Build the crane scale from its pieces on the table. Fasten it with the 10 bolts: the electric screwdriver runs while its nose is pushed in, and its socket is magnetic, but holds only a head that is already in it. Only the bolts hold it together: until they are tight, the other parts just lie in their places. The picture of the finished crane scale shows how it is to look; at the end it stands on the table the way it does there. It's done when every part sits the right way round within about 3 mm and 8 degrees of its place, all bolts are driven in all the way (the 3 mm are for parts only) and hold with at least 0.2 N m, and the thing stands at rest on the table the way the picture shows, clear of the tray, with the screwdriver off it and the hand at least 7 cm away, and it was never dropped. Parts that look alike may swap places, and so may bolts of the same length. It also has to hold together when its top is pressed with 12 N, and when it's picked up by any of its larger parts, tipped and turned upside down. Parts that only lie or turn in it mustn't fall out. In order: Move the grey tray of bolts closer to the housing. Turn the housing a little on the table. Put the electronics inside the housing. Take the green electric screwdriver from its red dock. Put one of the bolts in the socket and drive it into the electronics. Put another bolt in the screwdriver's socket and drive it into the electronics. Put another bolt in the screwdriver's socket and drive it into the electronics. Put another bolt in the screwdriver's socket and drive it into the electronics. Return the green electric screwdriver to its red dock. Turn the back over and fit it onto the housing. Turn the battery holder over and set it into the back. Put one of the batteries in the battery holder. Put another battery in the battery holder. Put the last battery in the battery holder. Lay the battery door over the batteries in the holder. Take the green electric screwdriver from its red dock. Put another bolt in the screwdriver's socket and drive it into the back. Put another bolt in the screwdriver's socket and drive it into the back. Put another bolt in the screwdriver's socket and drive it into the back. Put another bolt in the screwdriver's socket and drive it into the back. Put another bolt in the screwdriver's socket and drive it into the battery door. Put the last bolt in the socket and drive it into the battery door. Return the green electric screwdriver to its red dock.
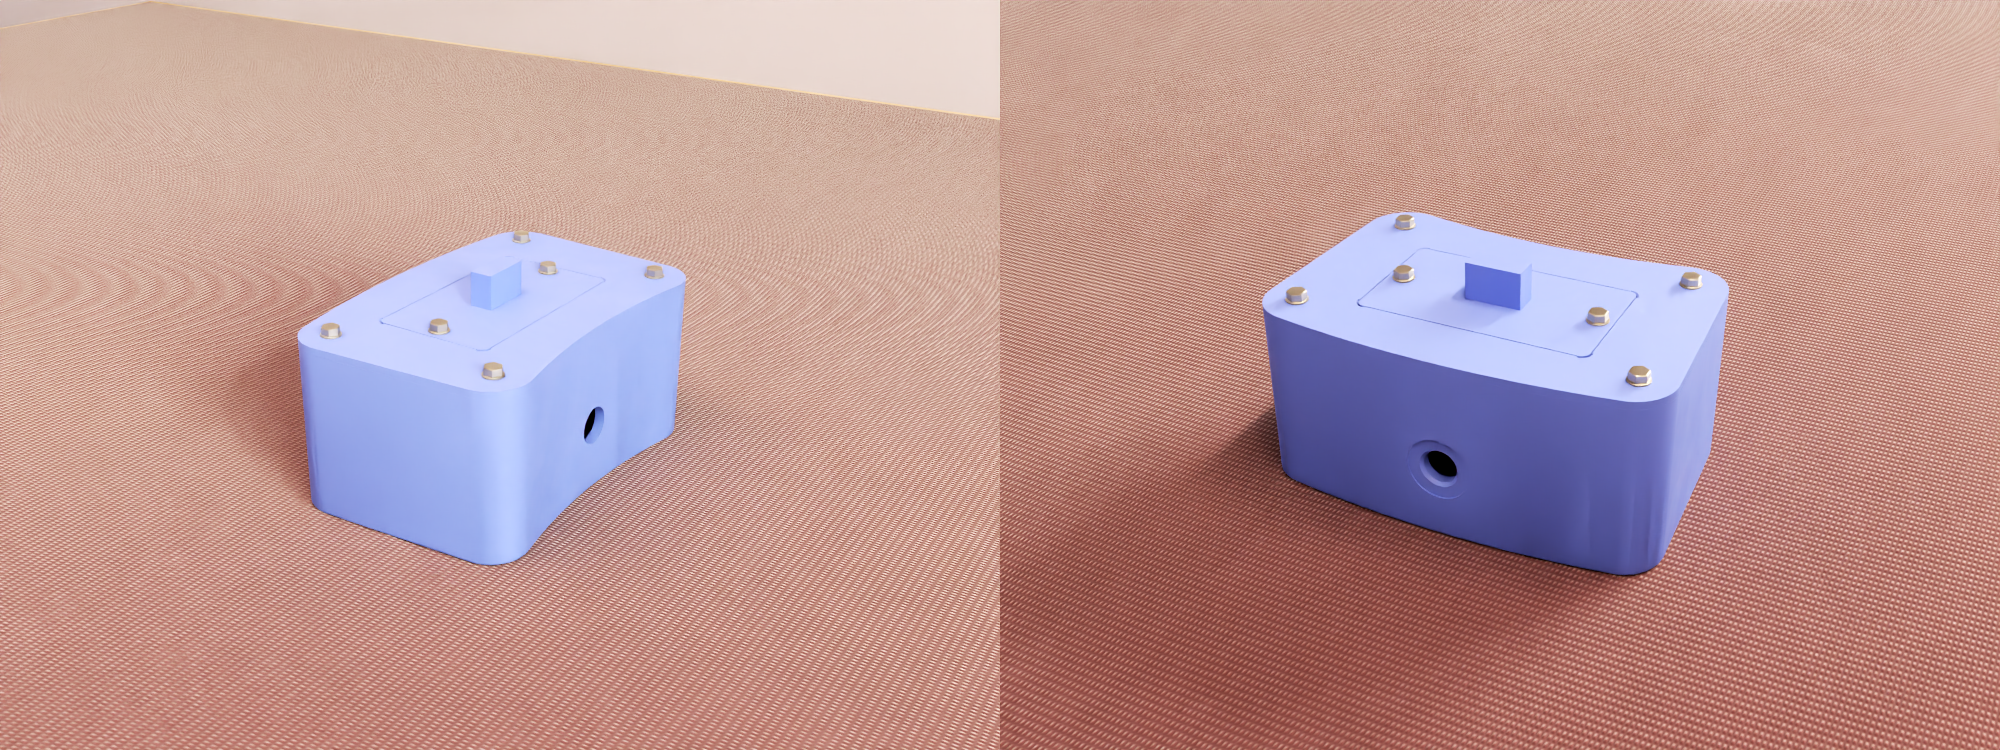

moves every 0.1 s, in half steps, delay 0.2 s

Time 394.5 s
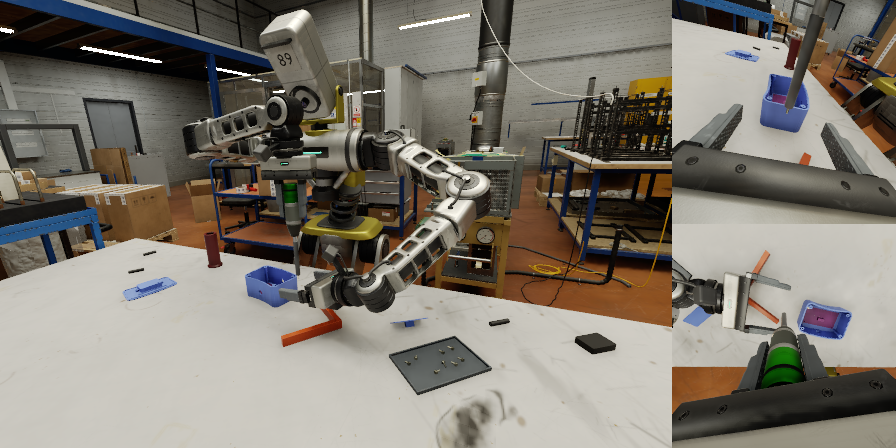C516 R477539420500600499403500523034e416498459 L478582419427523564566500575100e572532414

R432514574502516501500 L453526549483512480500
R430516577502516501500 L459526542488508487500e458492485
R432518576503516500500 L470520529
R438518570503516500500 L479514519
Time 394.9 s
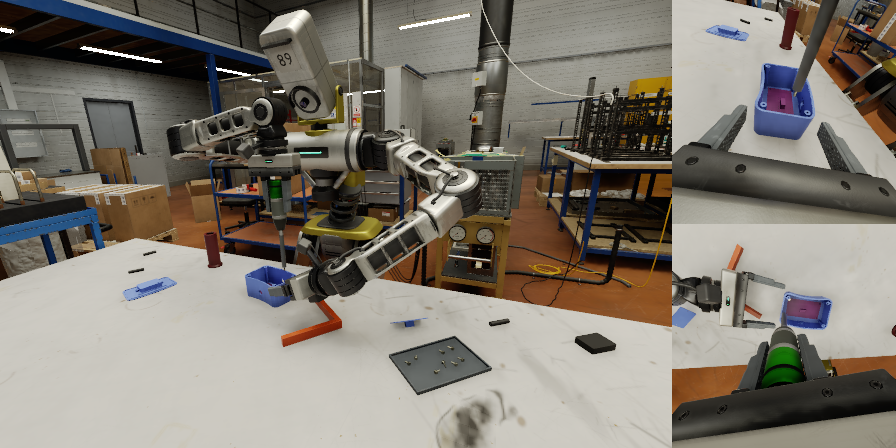C516 R465541434499600499406500533034e399500467 L468587429437541566572499569090e563530410

R453514555502512501500
R472506536500506500500 L497502503
R489502517
R496500505
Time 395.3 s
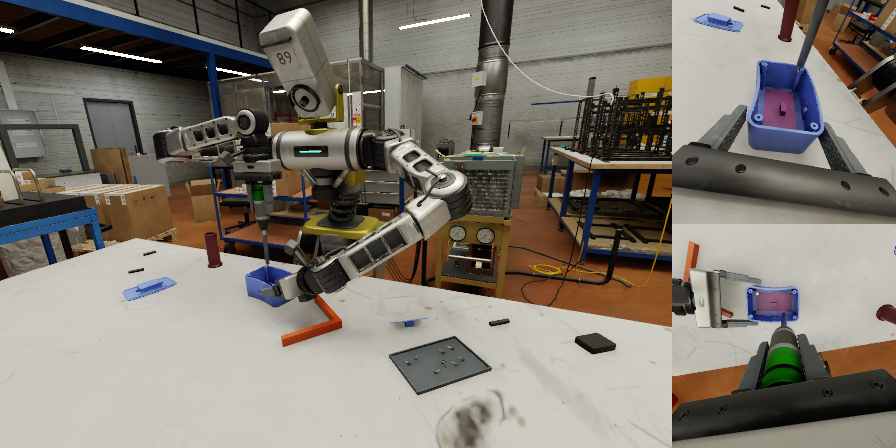C516 R453544447499600499409500542034e388502477 L464589432438543566572499569090e560531410

hold
L500500500500500500460
R500498500500502500500 L500500500500500500460
L500500500500500500490
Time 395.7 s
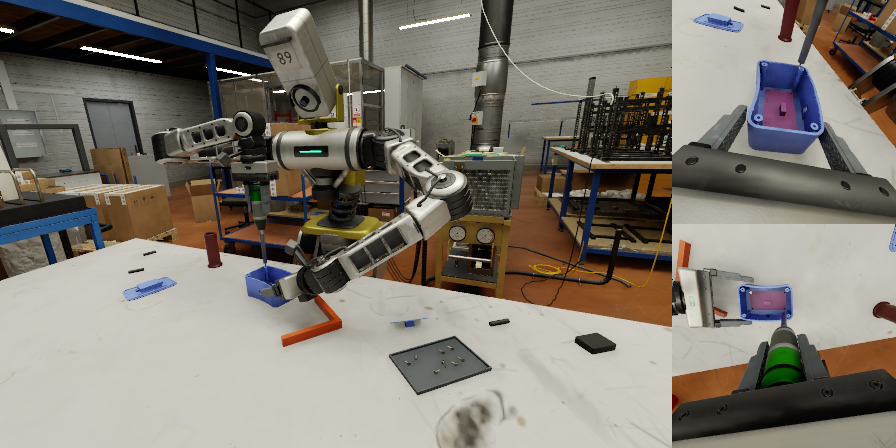C516 R452545448500600500409500542034e387502477 L464589432438543566572499569089e560531410

L500500500500500500490
L500500500500500500490
hold
hold
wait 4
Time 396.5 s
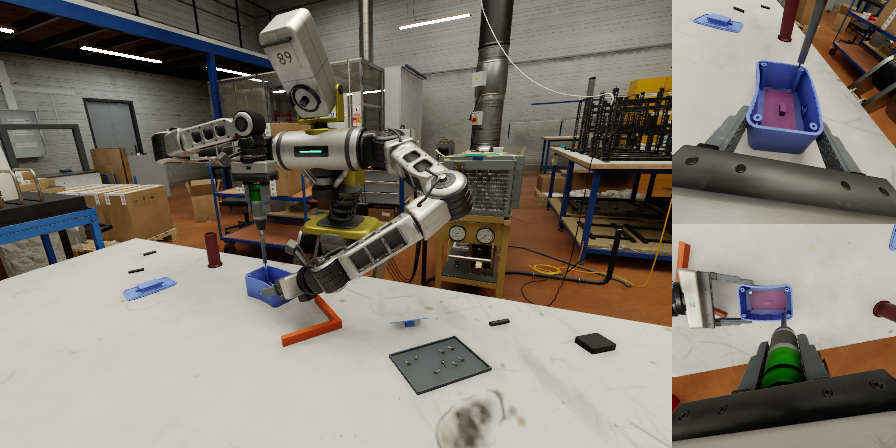C516 R452545448500600500410500543034e387502477 L464589432438542566573500569081e560531410

hold
hold
hold
hold
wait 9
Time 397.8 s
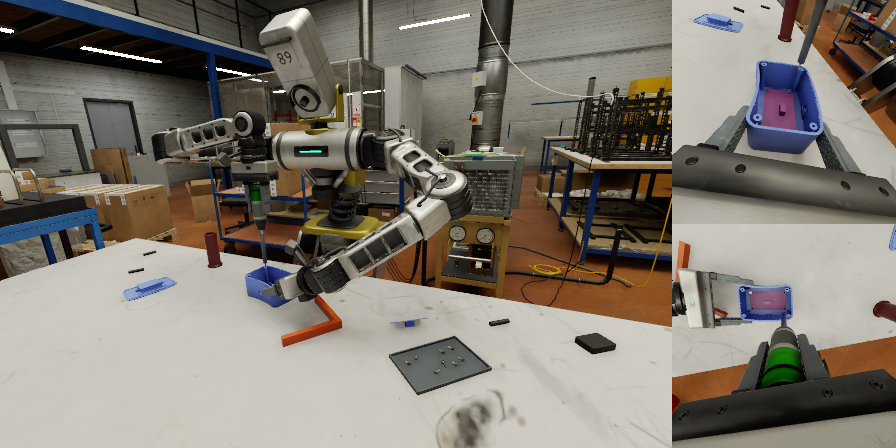C516 R452545448500600500410500543034e387502477 L464589432438542566573500569081e560531410

hold
hold
hold
hold
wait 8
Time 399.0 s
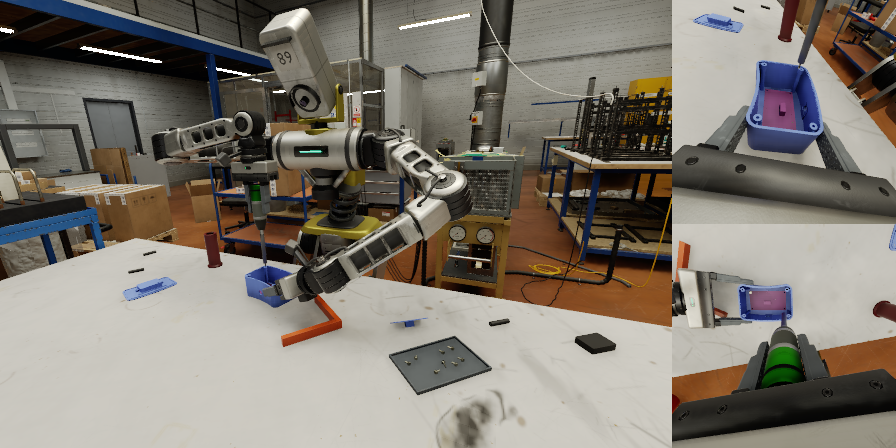C516 R452545448500600500410500543034e387502477 L464589432438542566573500569081e560531410

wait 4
R500500500
R500504500 L501502498
R499512502
R497522503 L501504498
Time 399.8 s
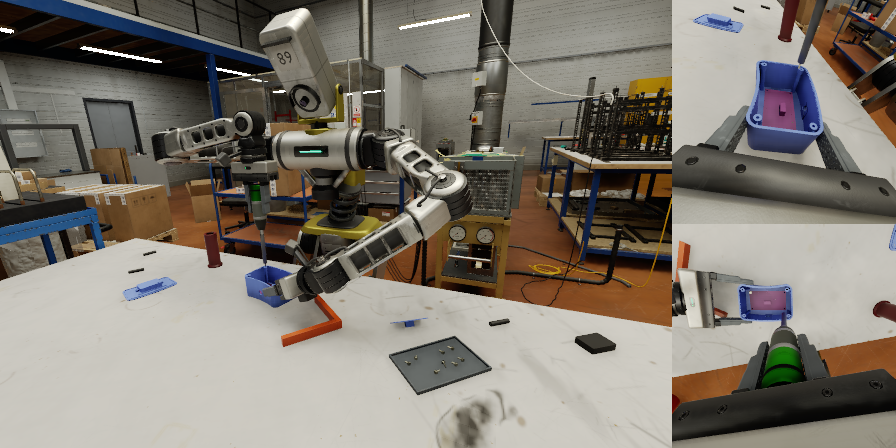C516 R452545448500600500410500543034e387503477 L464589432438542566573500569081e560531410

R499532502
R500538503 L500506500
R500536503
R499530502
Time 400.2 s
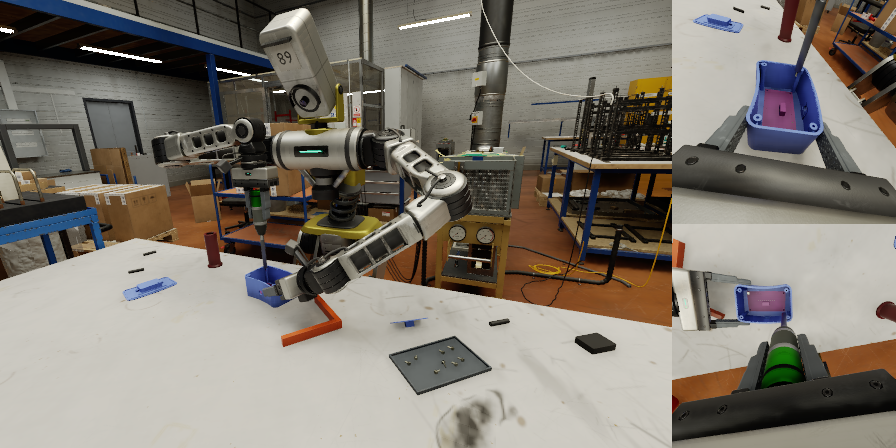C516 R452551449500600499410500543034e386506478 L464589432438542566573500569081e560531410

R500518500
R500510500
R500504500
hold
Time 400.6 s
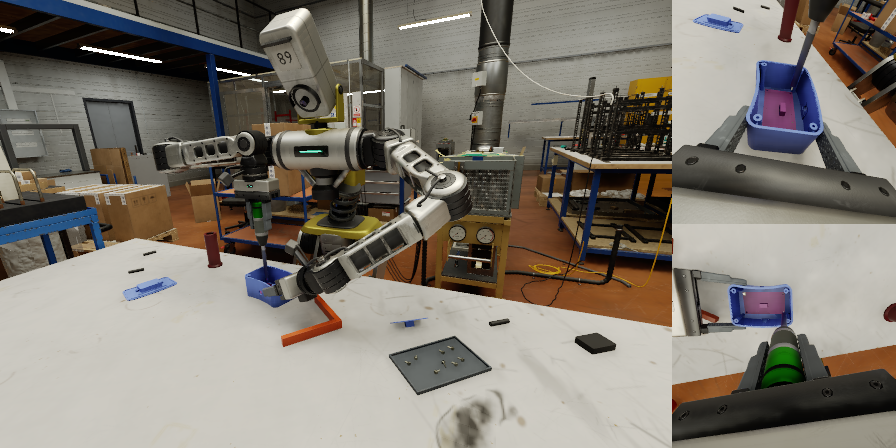C516 R452556449500600499410500543034e386509478 L464589432438542566573500569081e560531410

hold
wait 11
R501500498
R501502496
hold
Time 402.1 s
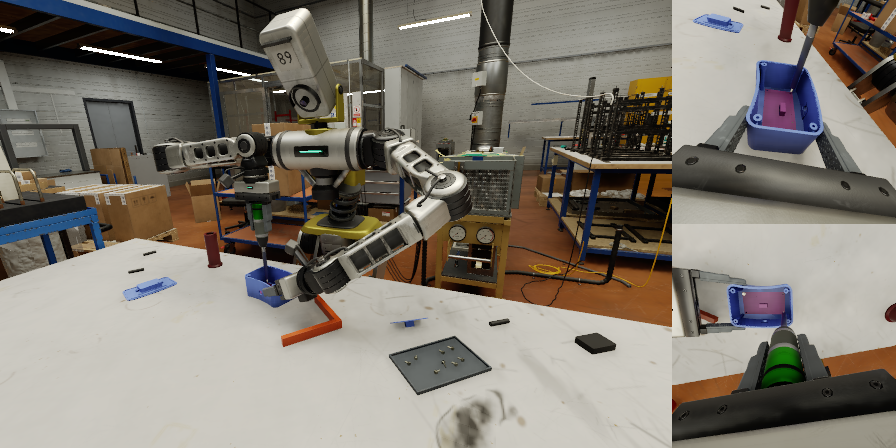C516 R452557449500600499410500543034e386509478 L464589432438542566573500569081e560531410

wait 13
R500500500
R500504500
R500506500
R500504500
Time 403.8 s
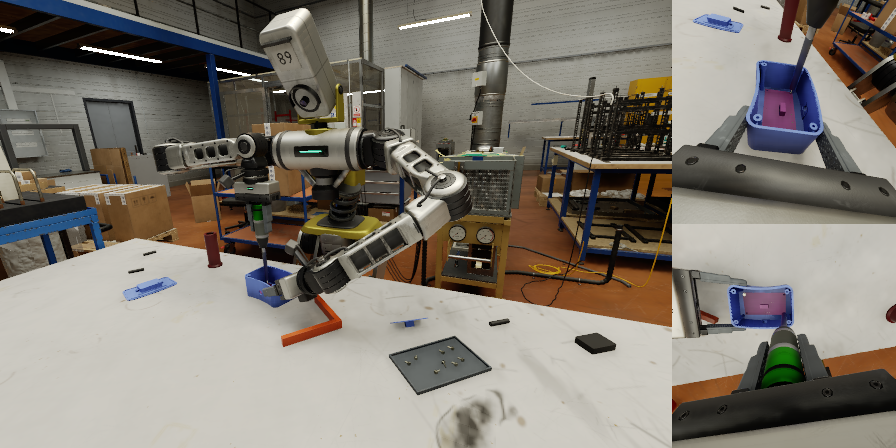C516 R452558449500600499410500543034e386510478 L464589432438542566573500569081e560531410

R500502500
R500504500
R500504500
R500504500
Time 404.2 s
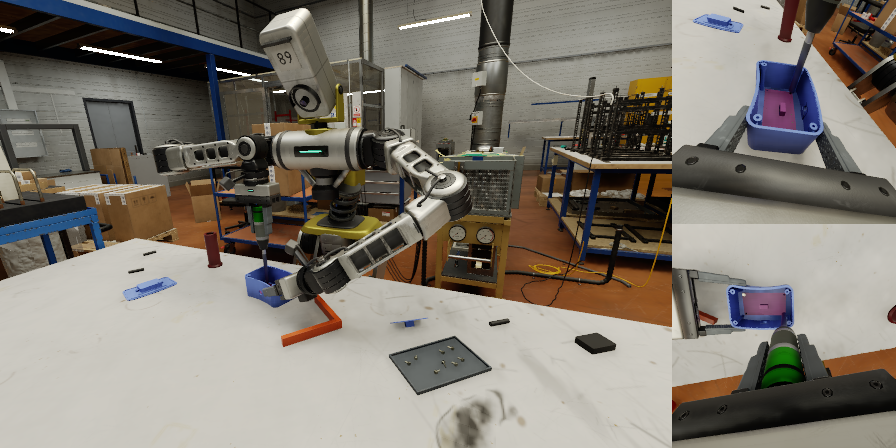C516 R452559449500600499410500543034e386511478 L464589432438542566573500569081e560531410

R500504500
hold
R498506499
hold
R500506500
R500506500
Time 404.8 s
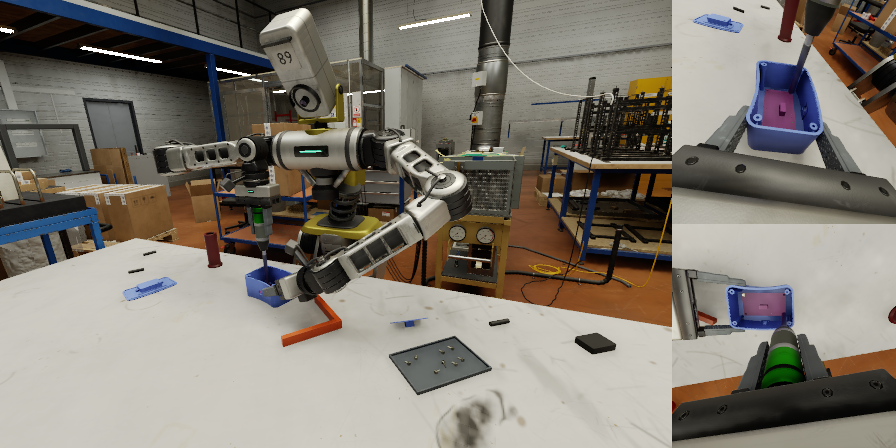C516 R452560449500600499410500543034e386511478 L464589432438542566573500569081e560531410

hold
R500508500
hold
R500506500
hold
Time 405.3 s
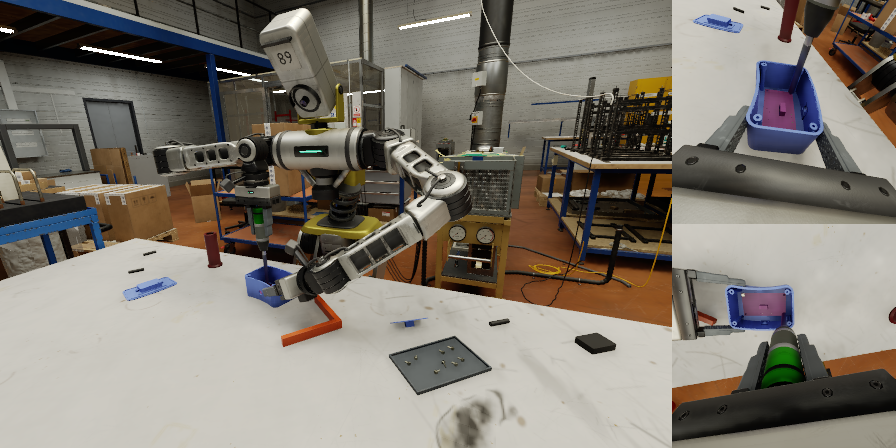C516 R452560449500600499410500543034e386511478 L464589432438542566573500569081e560531410

hold
R498508499
hold
hold
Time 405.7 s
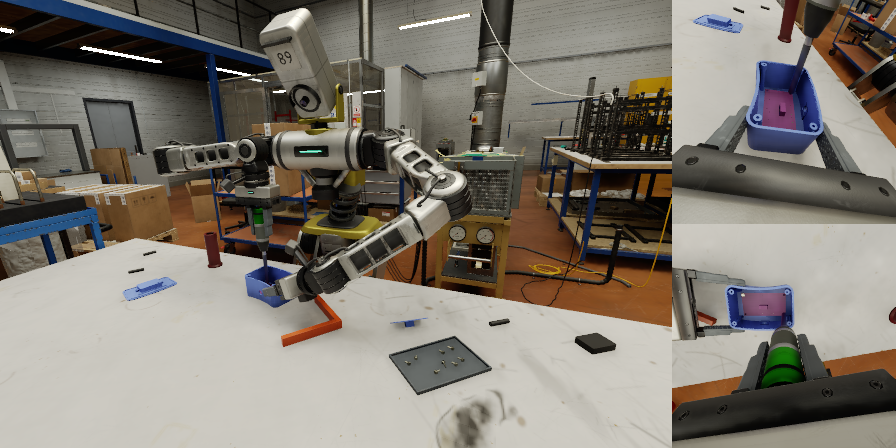C516 R452560449499600499410500543034e386511478 L464589432438542566573500569081e560531410

hold
hold
R500508500
hold
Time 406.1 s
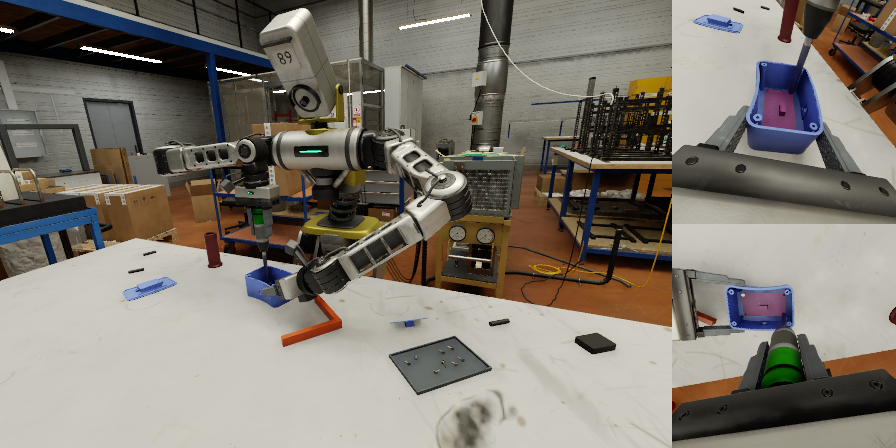C516 R452560449500600500410500543034e386511478 L464589432438542566573500569081e560531410

hold
hold
hold
hold
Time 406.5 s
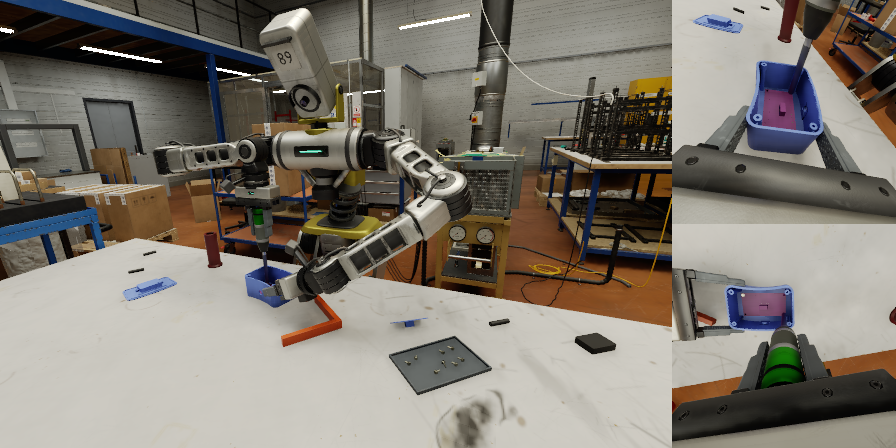C516 R452560449500600499410500543034e386511478 L464589432438542566573500569081e560531410

R500508500
hold
hold
hold
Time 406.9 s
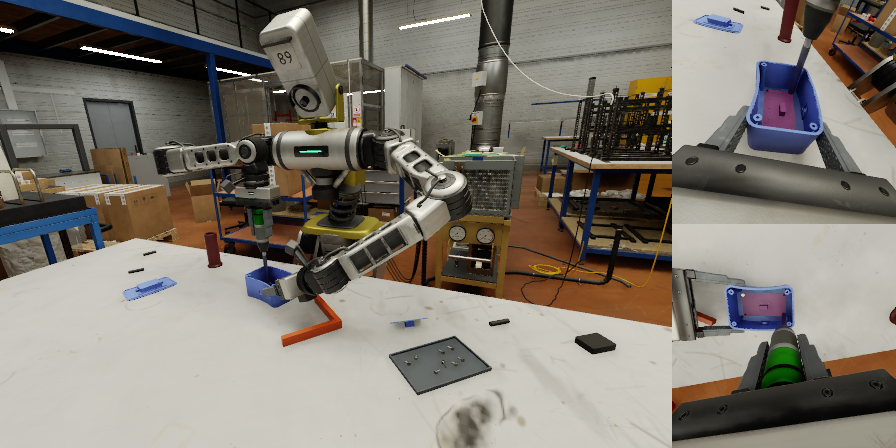C516 R452560449500600499410500543034e386511478 L464589432438542566573500569081e560531410

hold
hold
hold
R500508500
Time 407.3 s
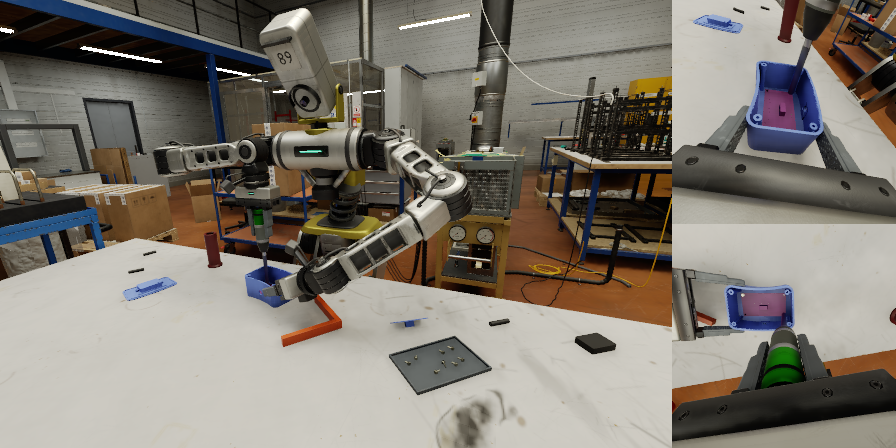C516 R452561449499600499410500543034e386511478 L464589432438542566573500569081e560531410

hold
hold
hold
hold
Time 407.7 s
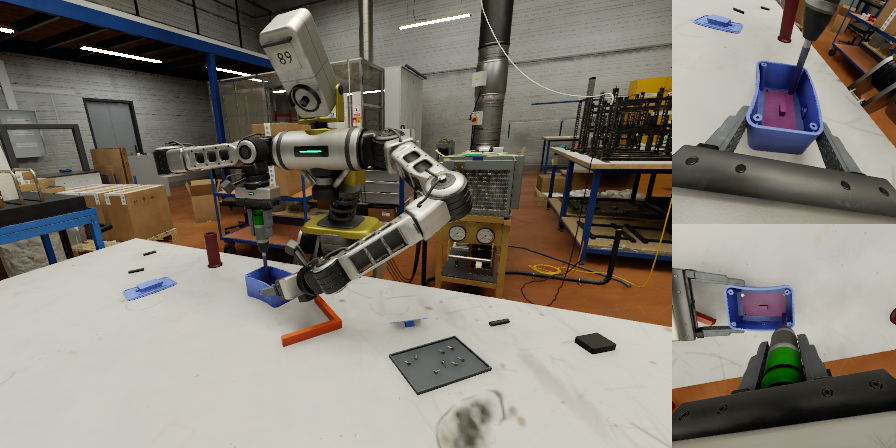C516 R452561449499600499410500543034e386511478 L464589432438542566573500569081e560531410

R500508500
hold
hold
hold
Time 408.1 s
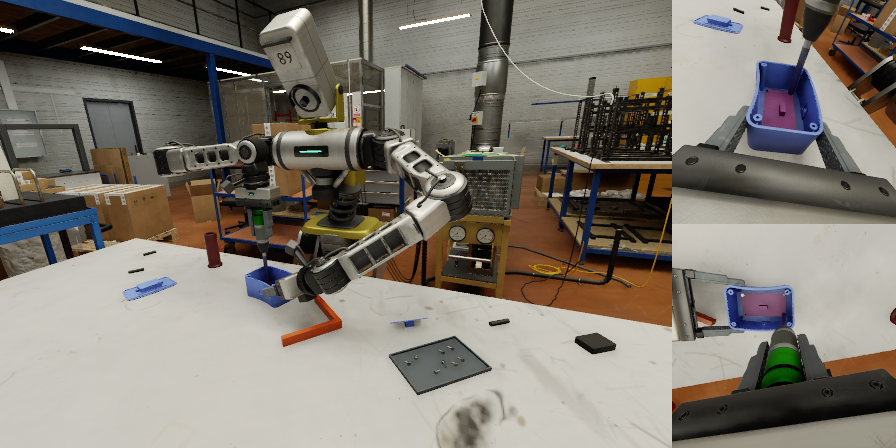C516 R452561449499600499410500543034e386512478 L464589432438542566573500569081e560531410

hold
hold
Re506550500
hold
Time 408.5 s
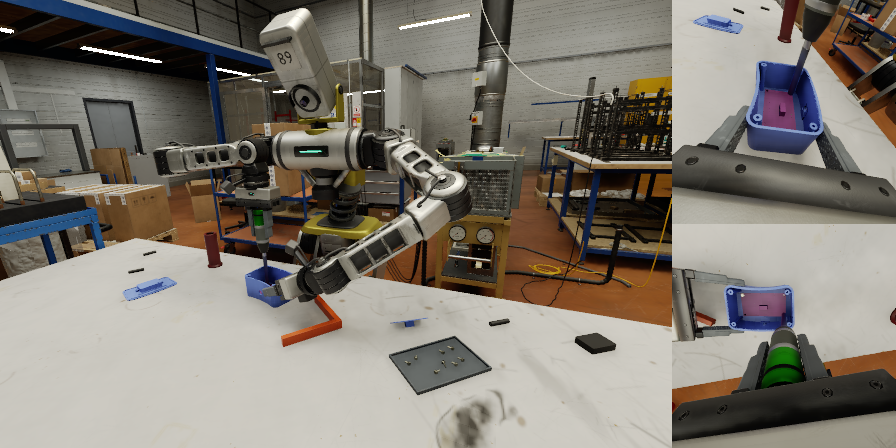C516 R452561449499600499410500543034e386512478 L464589432438542566573500569081e560531410

hold
hold
R500508500
hold
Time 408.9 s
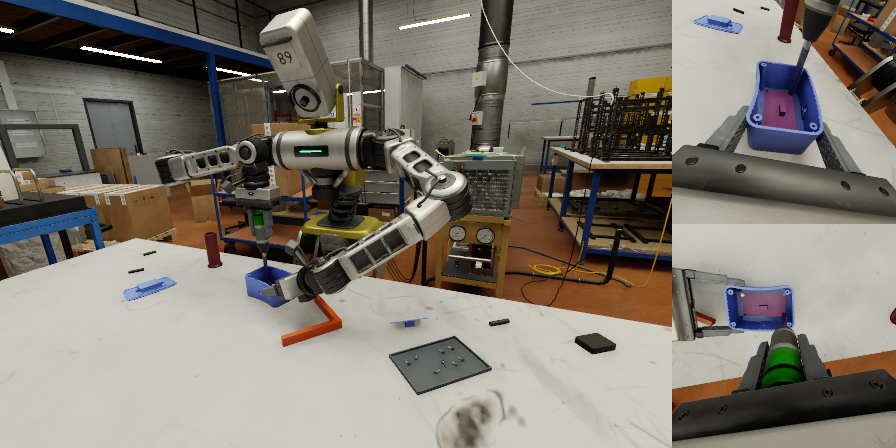C516 R452561449499600499410500543034e387517478 L464589432438542566573500569081e560531410

hold
hold
R500508500
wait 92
R500504500
R500494500
R500478500e498470499
R499460502
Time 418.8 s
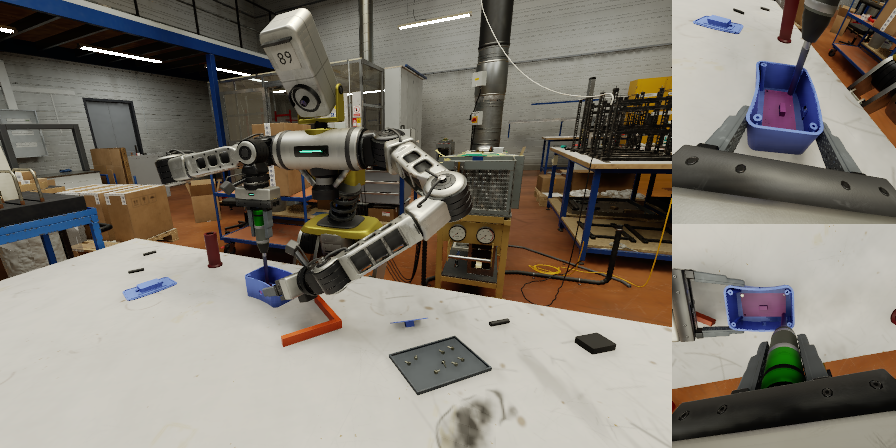C516 R452561449500600499410500543034e387517478 L464589432437542566573500569081e560532410

R499438502e500452497
R498434499e500442500
R500436497e502436501 L500506500498498499519
R501444498
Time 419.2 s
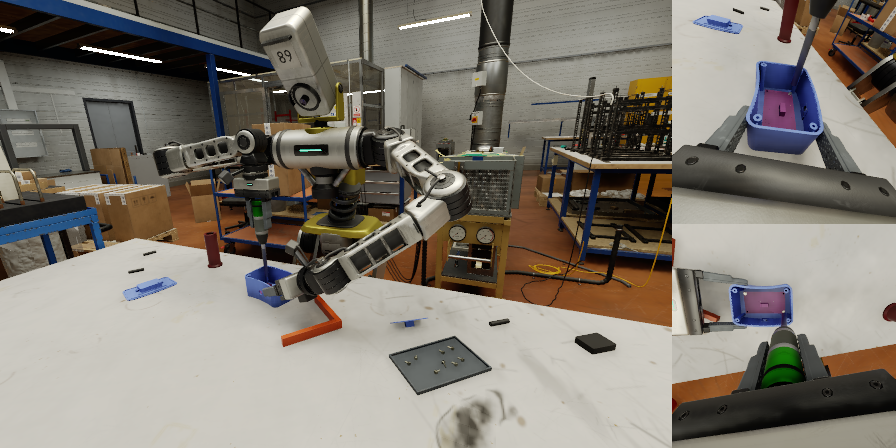C516 R452551449500600500410500543034e387507478 L464589432438542566573500569081e560531410

R501456498 L501504498
R500472500 L503498497
R500488500 L508492491
L517484483
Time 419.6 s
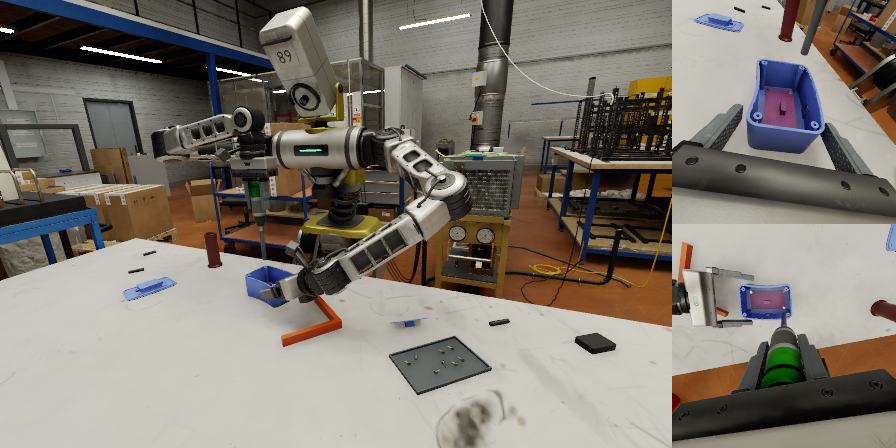C516 R452541449500600500410500543034e387500478 L464590432437542566572500569100e560531410

L529476472
R500498500 L538472464500498497500
L546474455498492493460
L554482446493480486460
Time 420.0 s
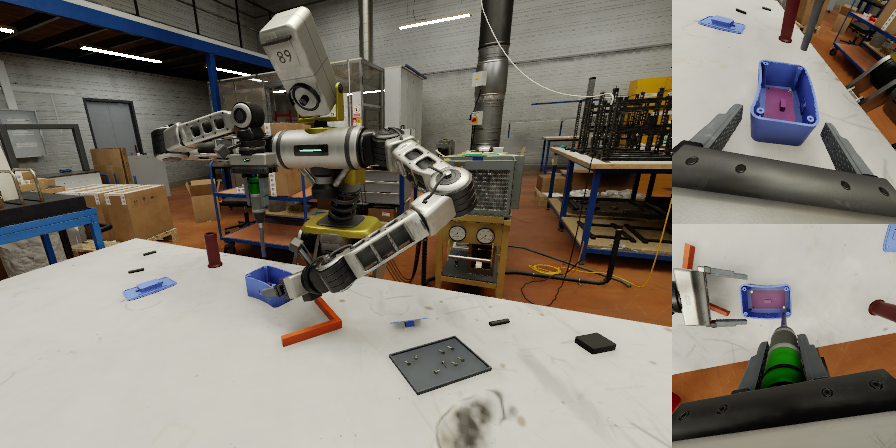C516 R452540449500600500410500543034e387500477 L469586427437543565572500569100e565528411

L563494438488468477460
L570506431486460470460
L575510427484454466462e560446528
L578508427484452466500
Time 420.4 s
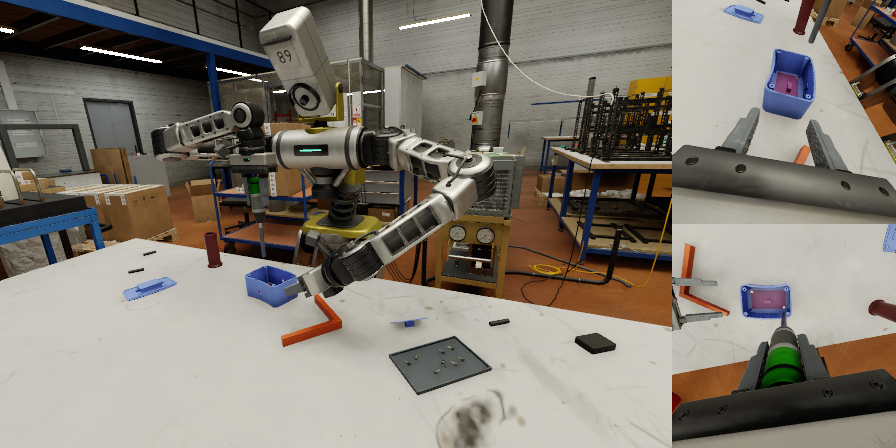C516 R452540449500600500410500543034e387500477 L481583415433555551558496581033e578519415

L579506426484452466500
L578510424486452464500
L579510423489452464500
L582508425496452462500e523490519
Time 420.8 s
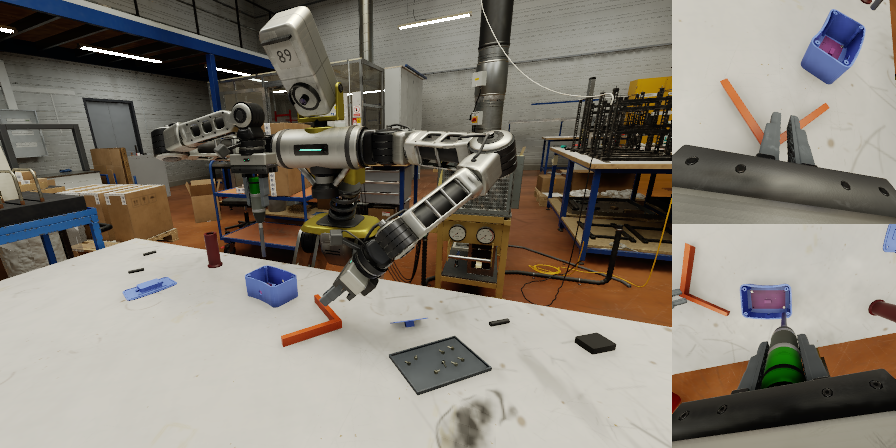C516 R452540449500600500410500543034e387500478 L498585399437575520525495597010e589510421

L587506429501450462500
L587504432507450461500
L587502435511452462500
L588502436514452462500
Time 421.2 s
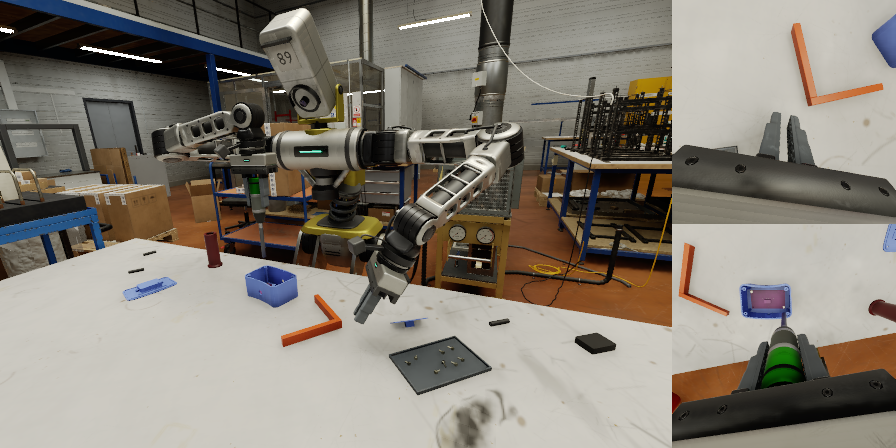C516 R452540449500600500410500543034e387500477 L516586384457590499488496599010e592507424

L587504438514452462500
L585504441511452462500e473500477
L574510450510458467500
L555522463508470475500
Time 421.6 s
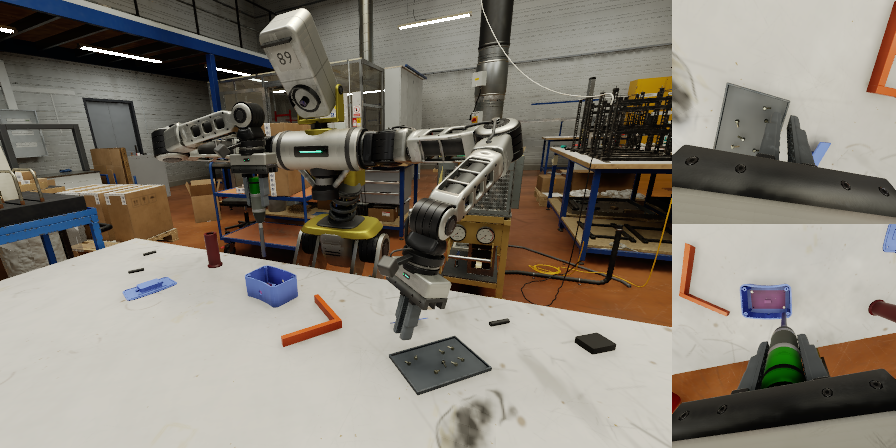C516 R452540449500600500410500543034e387500477 L534587370484599497453495588010e588506420

L535528477505482485500
L515526492502492494500
L504518498
hold
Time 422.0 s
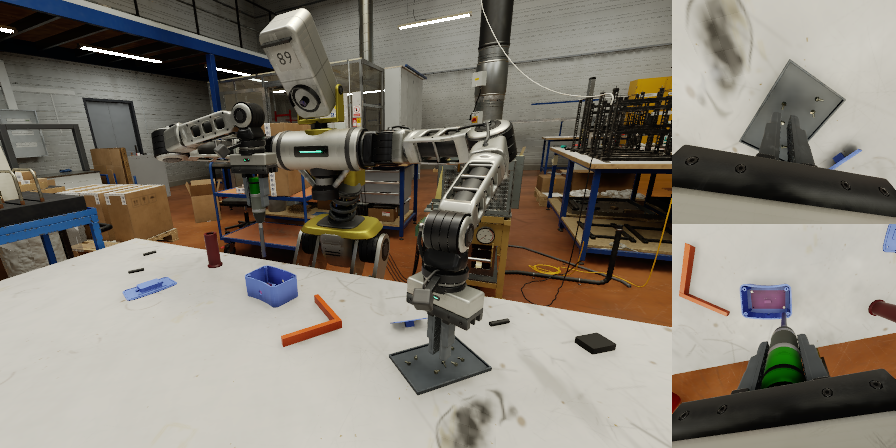C516 R452540449500600500410500543034e387500477 L545591363500600500436500577010e583508417

hold
hold
hold
hold
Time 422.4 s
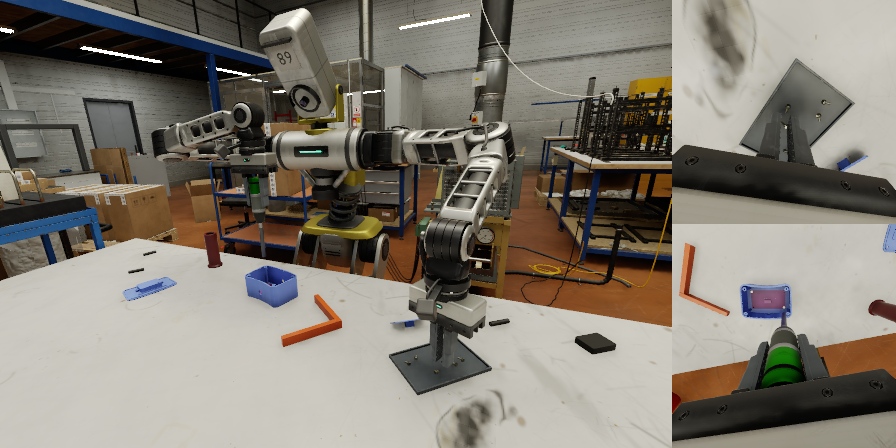C516 R452540449500600500410500543034e387500477 L545593363500600500436500577010e583508417

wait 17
L499502502
L499506502
L497510500
L497514500
L497516500
L499518502
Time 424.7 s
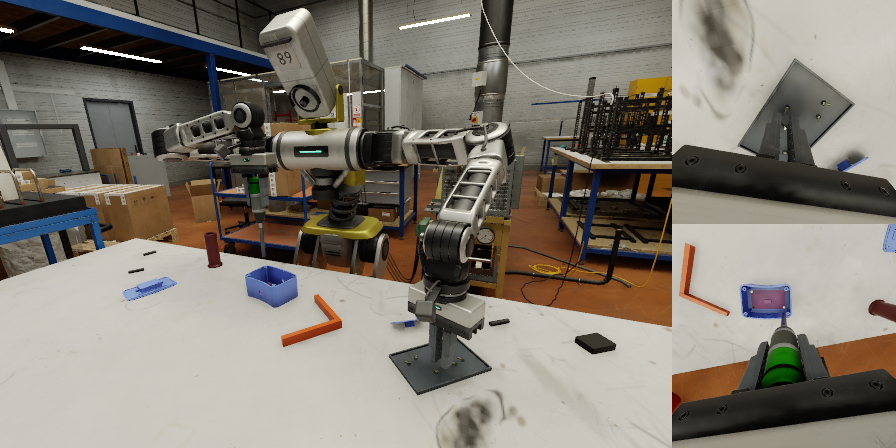C516 R452540449500600500410500543034e387500477 L545594363500600500436500577010e582509416

L500514500
L502510501
L502504501500502500500
L500502500
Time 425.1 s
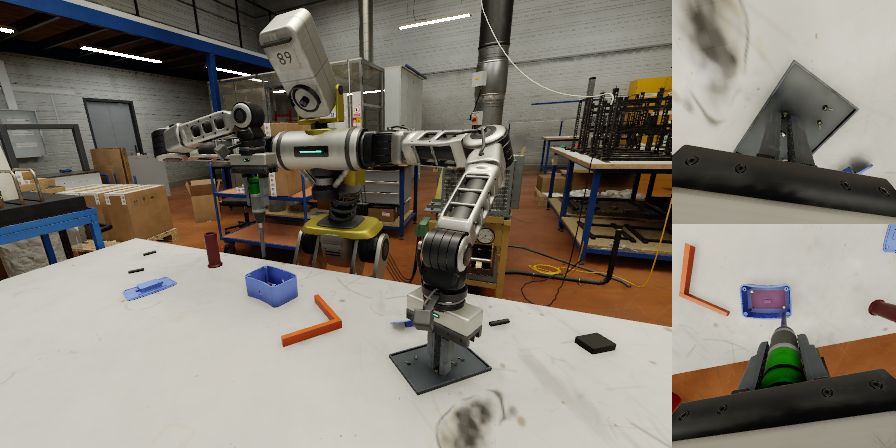C516 R452540449500600500410500543034e387500477 L544598363500600500436500577010e581510416

hold
hold
L500502500500500500490
hold
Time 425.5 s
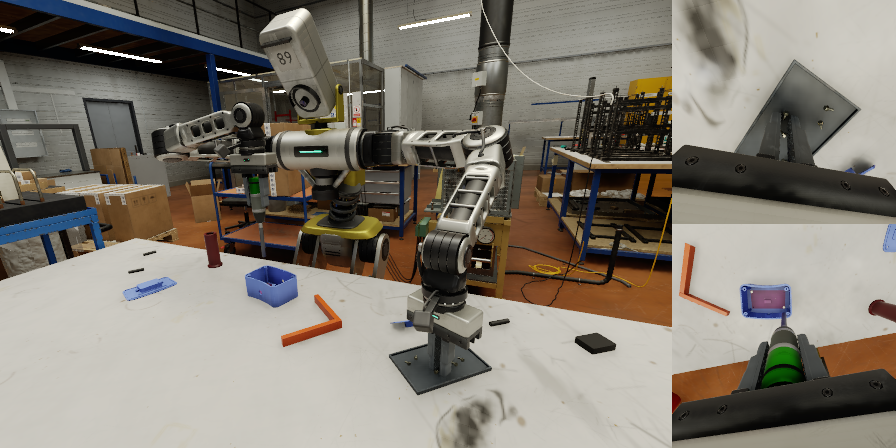C516 R452540449500600500410500543034e387500477 L544598363500600500437500577010e581510416

hold
hold
hold
hold
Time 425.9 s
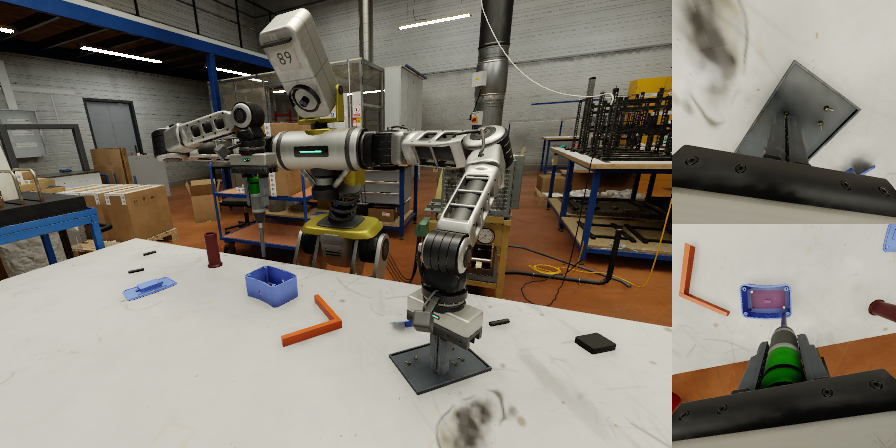C516 R452540449500600500410500543034e387500477 L544598363500600500437500577002e581510416

hold
hold
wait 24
L500492500
L499482502
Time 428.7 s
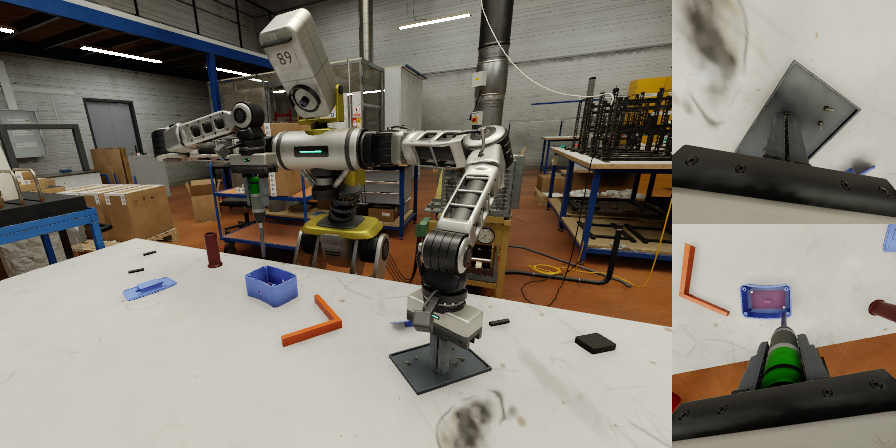C516 R452540449500600500410500543034e387500477 L544598363500600500437500577002e581510416

L493468505499502502500
L484460510496508507500
L465466523494518519500
L446476538491530529500
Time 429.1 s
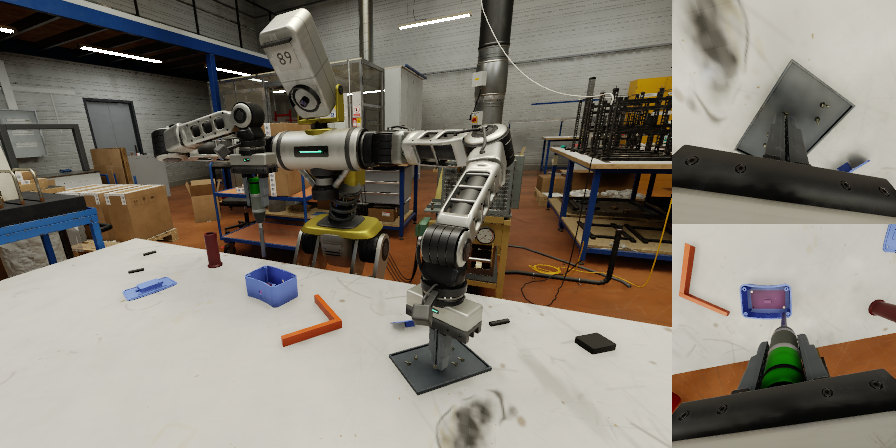C516 R452540449500600500410500543034e387500477 L543593364499600499438500578002e584508417

L432488549487538536500
R503498500 L422492552486542541500
R509496489e509488492 L419494555486542544500
R519494477e520474486 L420494558486542544500
